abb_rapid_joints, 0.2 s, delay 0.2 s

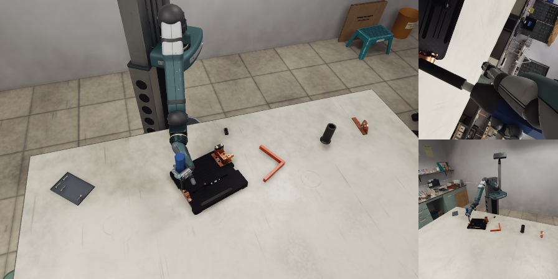R joints 68 51 91 -34 -76, 309 -705 156, -28 -88 -39, 95 -30 0, 0, tips 66 95 79, 21 32 80, 5 27 67. Torso joints 606. Base. Camera 589 -1201 1047, -18 62 -76, 96 29 0
MoveAbsJ [68.3,51.2,91.5,-34.2,-75.5], vmax, fine, tool0;
g_MoveTo 0.0;
Set_thumb [66.4,95.5,78.6];
Set_index [20.9,32.1,80.1];
Set_middle [5.1,27.4,66.6];
Set_torso [605.9];
Set_base [0.0,0.0,0.0];

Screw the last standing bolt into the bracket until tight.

MoveAbsJ [68.2,51.4,91.6,-34.2,-75.3], vmax, fine, tool0;
g_MoveTo 0.2;
Set_thumb [64.5,95.2,79.9];
Set_index [21.6,32.1,69.4];
Set_middle [5.4,32.5,57.8];
Set_base [0.2,0.0,0.0];
